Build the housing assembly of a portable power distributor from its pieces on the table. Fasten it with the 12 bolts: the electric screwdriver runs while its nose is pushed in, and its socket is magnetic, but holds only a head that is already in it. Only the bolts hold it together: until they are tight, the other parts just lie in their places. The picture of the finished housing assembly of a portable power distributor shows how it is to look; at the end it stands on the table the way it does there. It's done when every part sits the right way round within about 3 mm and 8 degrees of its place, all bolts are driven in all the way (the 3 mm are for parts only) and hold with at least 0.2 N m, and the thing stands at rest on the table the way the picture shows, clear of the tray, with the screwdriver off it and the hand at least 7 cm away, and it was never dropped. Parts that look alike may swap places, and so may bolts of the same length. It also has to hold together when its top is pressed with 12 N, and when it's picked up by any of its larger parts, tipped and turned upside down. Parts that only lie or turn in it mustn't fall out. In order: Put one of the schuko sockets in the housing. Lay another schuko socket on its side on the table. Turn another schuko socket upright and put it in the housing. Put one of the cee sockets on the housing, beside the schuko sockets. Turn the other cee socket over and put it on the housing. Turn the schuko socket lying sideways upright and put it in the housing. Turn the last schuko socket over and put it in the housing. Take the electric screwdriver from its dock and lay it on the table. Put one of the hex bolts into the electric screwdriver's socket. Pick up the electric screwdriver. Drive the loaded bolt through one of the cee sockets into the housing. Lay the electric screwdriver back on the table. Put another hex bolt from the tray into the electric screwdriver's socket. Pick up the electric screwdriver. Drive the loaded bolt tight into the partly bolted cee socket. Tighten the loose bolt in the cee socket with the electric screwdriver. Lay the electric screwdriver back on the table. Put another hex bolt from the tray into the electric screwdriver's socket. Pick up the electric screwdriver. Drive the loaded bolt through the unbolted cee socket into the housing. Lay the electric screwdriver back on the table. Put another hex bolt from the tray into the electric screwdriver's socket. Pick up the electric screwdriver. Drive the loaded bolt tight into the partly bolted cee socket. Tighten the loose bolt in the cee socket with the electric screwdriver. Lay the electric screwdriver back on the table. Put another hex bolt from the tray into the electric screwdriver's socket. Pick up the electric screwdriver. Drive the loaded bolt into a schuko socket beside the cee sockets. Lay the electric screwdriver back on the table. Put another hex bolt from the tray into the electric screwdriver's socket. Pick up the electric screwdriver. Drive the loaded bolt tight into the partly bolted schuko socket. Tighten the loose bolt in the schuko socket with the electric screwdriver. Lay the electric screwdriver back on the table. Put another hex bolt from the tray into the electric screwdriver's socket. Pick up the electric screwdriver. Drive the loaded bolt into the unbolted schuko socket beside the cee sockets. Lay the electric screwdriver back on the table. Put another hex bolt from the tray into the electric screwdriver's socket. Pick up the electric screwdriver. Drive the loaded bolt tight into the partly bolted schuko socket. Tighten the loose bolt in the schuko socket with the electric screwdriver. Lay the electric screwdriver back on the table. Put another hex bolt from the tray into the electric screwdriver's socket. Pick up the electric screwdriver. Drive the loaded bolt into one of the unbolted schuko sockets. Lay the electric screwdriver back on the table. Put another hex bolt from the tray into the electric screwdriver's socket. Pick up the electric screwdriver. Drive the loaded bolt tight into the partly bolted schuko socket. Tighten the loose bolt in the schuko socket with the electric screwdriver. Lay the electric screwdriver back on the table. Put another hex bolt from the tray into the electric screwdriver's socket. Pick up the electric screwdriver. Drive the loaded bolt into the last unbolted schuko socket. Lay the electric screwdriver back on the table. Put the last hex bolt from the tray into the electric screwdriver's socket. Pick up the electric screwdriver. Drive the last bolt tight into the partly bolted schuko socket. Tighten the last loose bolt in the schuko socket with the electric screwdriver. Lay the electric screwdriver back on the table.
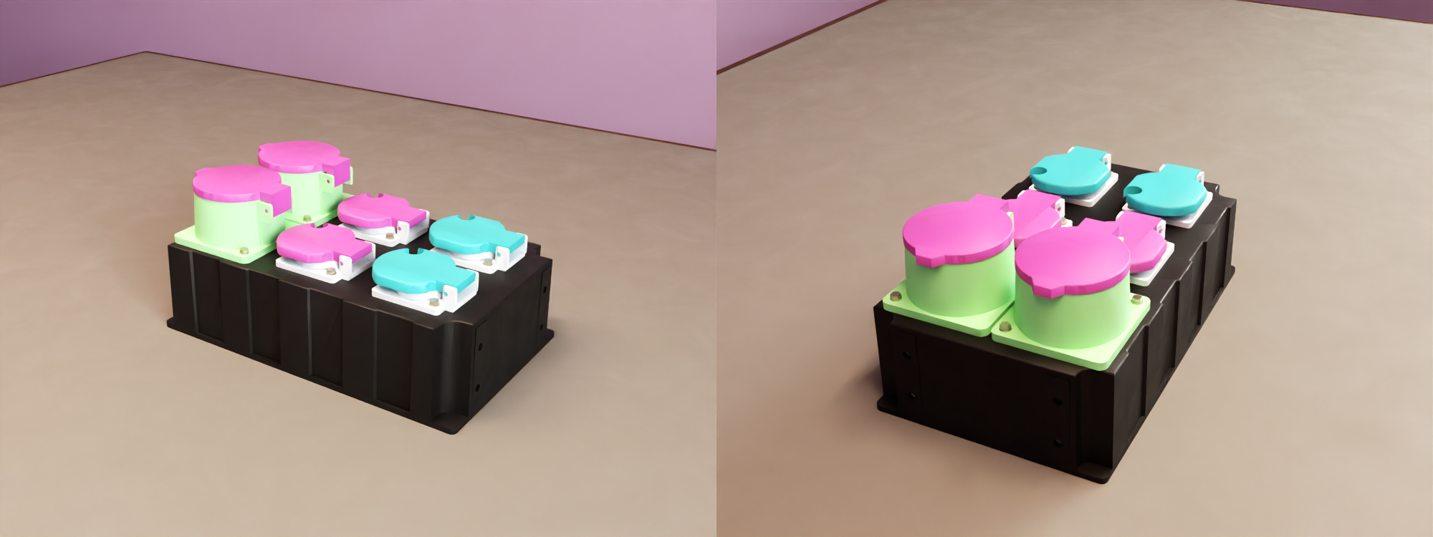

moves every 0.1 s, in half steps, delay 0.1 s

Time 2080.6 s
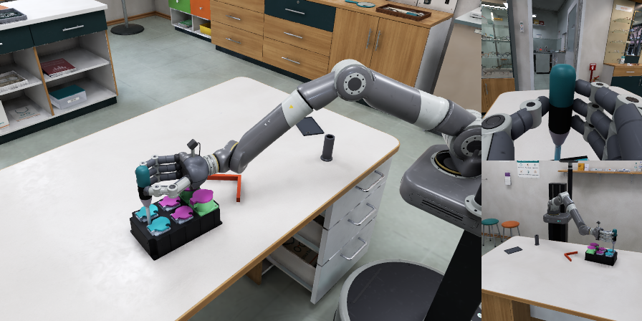C535 R437673468414499450450500586030t500472675i530525678m500525678r470524678e575616513

hold
R502516501r500485495
R502476501
R502440501
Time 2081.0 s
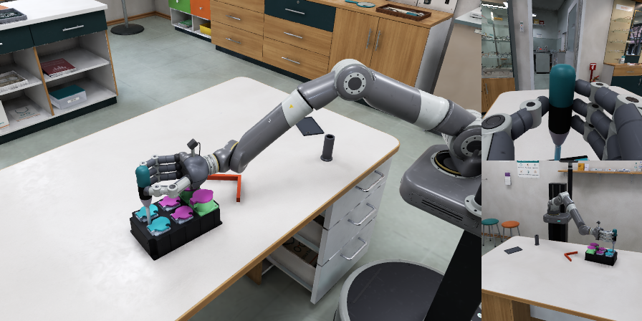C535 R437673468414500450450500586030t500471675i530525677m500524678r470524678e575615513

R502444501501500498500
hold
hold
R500498500
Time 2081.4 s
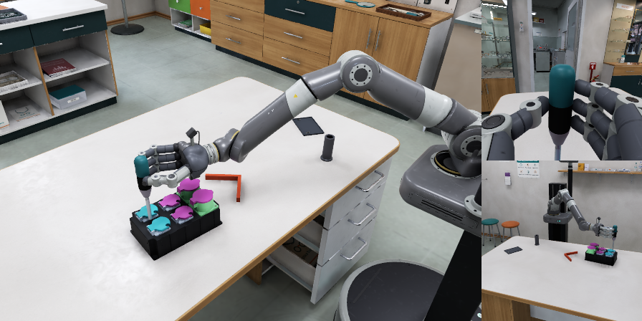C535 R437665468414502450450500586030t500471675i530524677m500524678r470524678e578609513

hold
hold
hold
hold
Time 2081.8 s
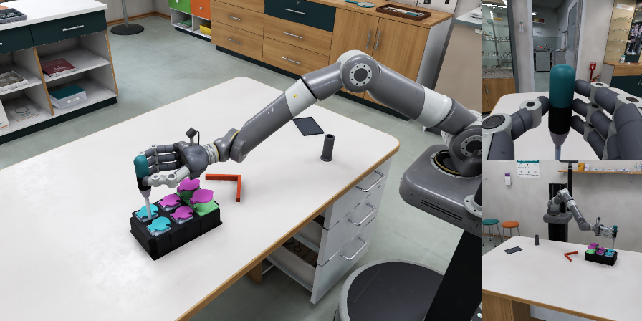C535 R437665468414502450450500586030t500471675i530524677m500524678r470524678e578609513

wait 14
R502490501
R503478503
R508462506501498498500
R513454513504494495500
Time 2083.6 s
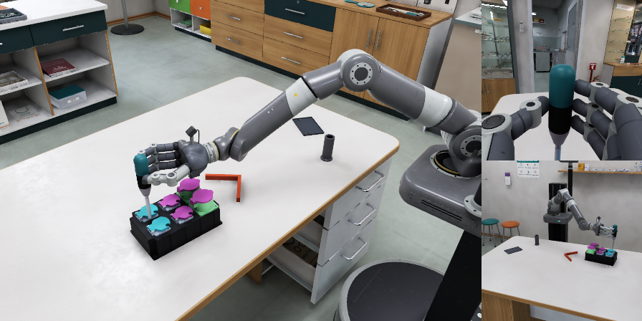C535 R437662469414502449449500586030t500471675i530524677m500524678r470524678e580606514

R527452527506488490500
R539458541510484485500
R552474554515480482500e536452520
R561494561519474477500
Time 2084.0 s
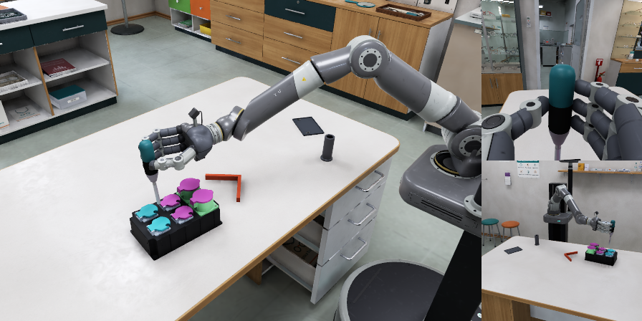C535 R443654474418510443443499582030t500471676i530524677m500524678r470524678e585598517

R565504565521472475500
R567506572522472474500
R570512569523472475500
R573520566526472478500
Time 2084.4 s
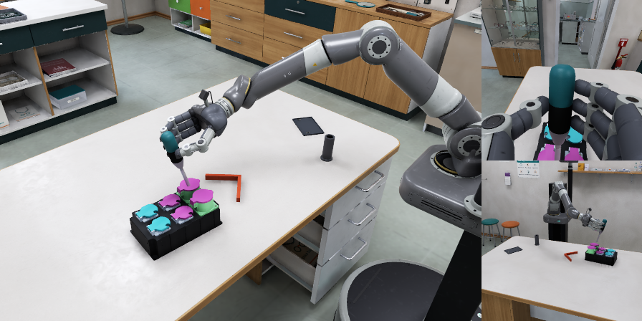C535 R459655489436535432427499568030t500471676i530524677m500524678r470524678e593590522

R574524564526470478500
R571522565527470481500
R567526564527472483500e496506505
R563532558527474483500t500524491
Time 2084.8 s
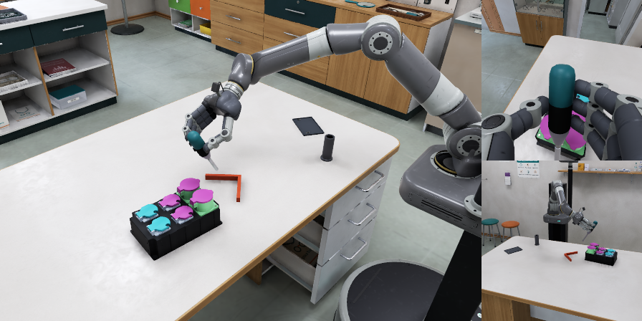C535 R473660501455555430416499554030t500471676i530524677m500524678r470524678e594589524

R560540553526474485500
R557548556524474486500
R557552556525476489500
R559554552525476489500
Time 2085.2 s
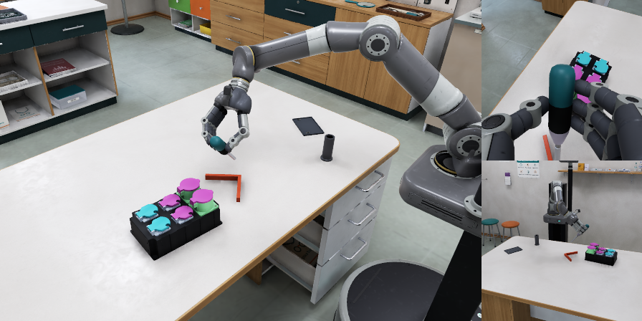C535 R487669514473572435407499537030t500471676i530524677m500524678r470524678e594590526

R559556552526476491500
R555558556528478492500
R555556556526478493500
R556554552525476495500
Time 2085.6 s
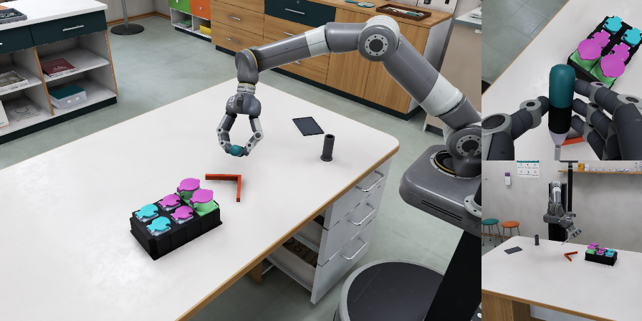C535 R501683528489586449402499519030t500471676i530524677m500524678r470524678e594590527

R556556552527476496500
R556556552528478498500
R557554550528478498500
R557554550527478499500i500488496
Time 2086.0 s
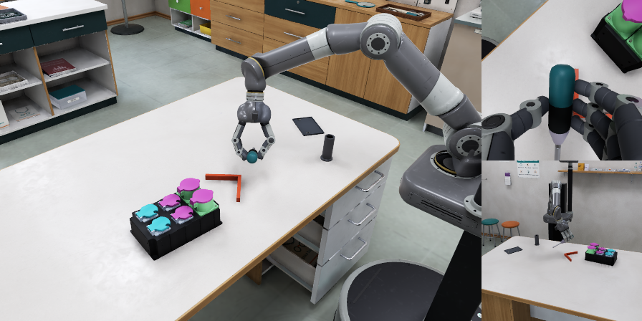C535 R513696539498594466400499502030t500471676i530524677m500524678r470524678e596588525

R558556549528478500500e507486480
R557554548527478502500
R554552545527478502500
R552552544524480502500
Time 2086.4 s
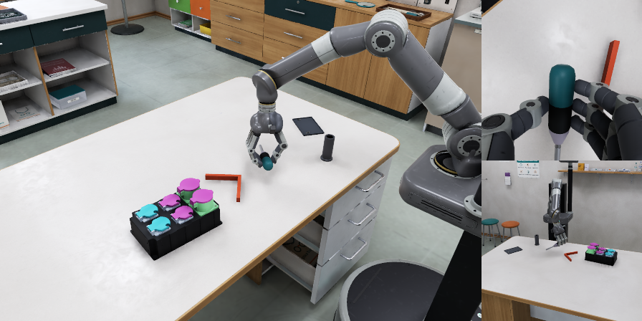C535 R524707549501599483401499487030t500471676i530524677m500524678r470524678e597586523

R544548534519484503500
R532542524516488503500
R520532514
R509522505504496501500
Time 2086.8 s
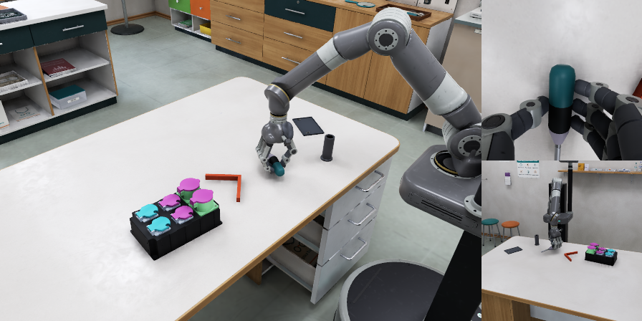C535 R533718557500600498403500475030t500471676i530524677m500524678r470524678e598585522

R503510503
R502504501
hold
hold
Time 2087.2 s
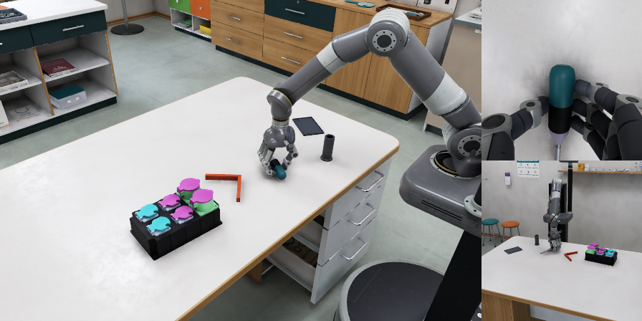C535 R534722558500600499404500473030t500471676i530524677m500524678r470524678e597585522

hold
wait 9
R500500500t500518494i500491498m500489497r500489497
Rt500506498i500497499m500496499r500496499
Rt500499500i500501500m500501500r500501500
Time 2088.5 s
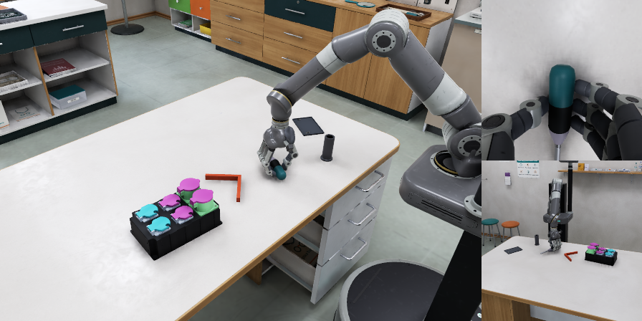C535 R534722558500600499404500473031t500471676i530525678m500524678r470524678e597586522

Rt500498500i500502500m500502500r500502500
Rt500497500i500503500m500503500r500503500
Rt500497500i500504500m500504500r500504500
Rt500490500i500510500m500511500r500511500
